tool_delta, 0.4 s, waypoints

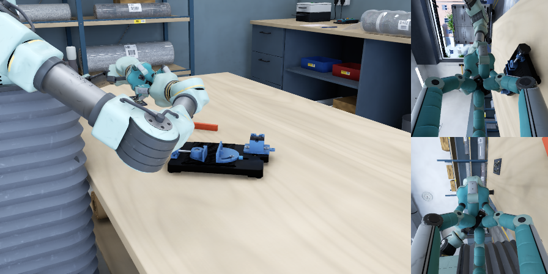R -158 262 1152, -51 9 86, -39 86 -33, 13, tips 0 -16 131, 11 7 133, -13 7 133. L -152 254 1150, 46 -1 -89, -44 87 -23, 12, tips 0 16 132, 12 -7 131, -11 -7 130. Base. Camera 438, 0 34 94, 100 1 0

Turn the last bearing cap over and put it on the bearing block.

R501500501500500500496t500499501i494496499m501499500 L500500502498500500499t500499499i501500500m500501501 B500500500
